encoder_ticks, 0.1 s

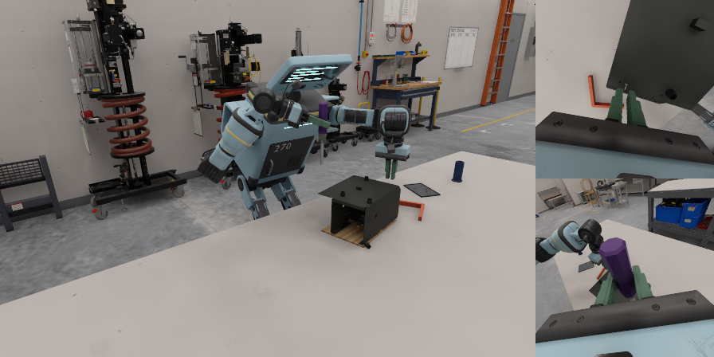R joints 95 47 -23 107 -88 73 -6, 567 -203 416, 53 76 -38, 82 -57 0, 28. L joints 121 13 -80 64 -95 102 -20, 614 90 185, -2 5 -100, -94 -33 0, 9. Torso joints 364. Base. Camera 1352 -924 624, -79 50 -35, 54 84 -4
3132,2577,1789,3262,1044,2876,1984,28,3424,2190,1139,2771,968,3213,1820,9,364,0,0,2048

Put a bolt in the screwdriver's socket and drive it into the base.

3132,2577,1789,3263,1044,2876,1985,0,3418,2195,1138,2779,966,3208,1829,10,364,0,0,2048
